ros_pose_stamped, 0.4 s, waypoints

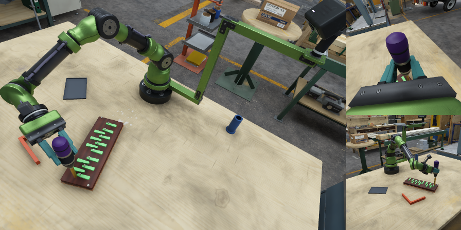R 542 62 940, 14 90 -40, 99 -15 0, 37. Camera 654 378 1460, -62 -24 -74, -53 83 18
pose: {position: {x: 0.5419, y: 0.0616, z: 0.9399}, orientation: {x: -0.635, y: -0.546, z: -0.416, w: 0.354}}
gripper: {position: 0.0371}

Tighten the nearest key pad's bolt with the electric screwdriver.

pose: {position: {x: 0.5287, y: 0.0625, z: 0.9392}, orientation: {x: -0.635, y: -0.546, z: -0.417, w: 0.355}}
gripper: {position: 0.0001}
